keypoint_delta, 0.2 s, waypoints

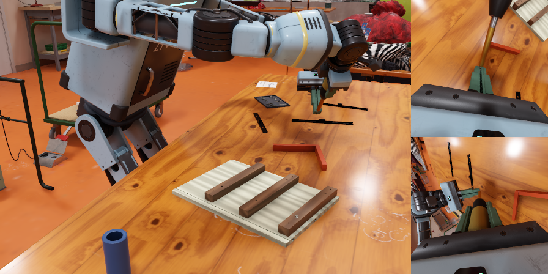R 333 283 1068, 5 71 70, 1 70 -71, 32. L 340 382 1179, -5 77 -64, -100 0 7, 2. Base. Camera 471, -1 37 93, 100 2 0

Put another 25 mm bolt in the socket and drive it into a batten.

R500501501505523477496477524 L500498499504499499495499499 B500500500
